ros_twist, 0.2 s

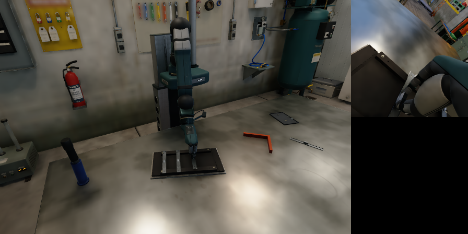R 624 -217 53, 2 0 -100, 92 -39 2, 5, tips 16 32 125, 16 60 125, 7 45 62. Base. Camera 1212 -543 600, -81 35 -47, 42 91 -5

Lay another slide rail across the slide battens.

twist: {linear: {x: -0.001, y: -0.007, z: -0.034}, angular: {x: -0.05, y: 0.03, z: 0.05}}
gripper: {position: 0.000}
thumb: {thumb_x: 0.000, thumb_y: 0.000, thumb_z: 0.000}
index: {index_x: 0.000, index_y: 0.000, index_z: 0.000}
middle: {middle_x: 0.000, middle_y: 0.000, middle_z: 0.000}
cmd_vel: {linear: {x: 0.000, y: 0.000}, angular: {z: 0.00}}
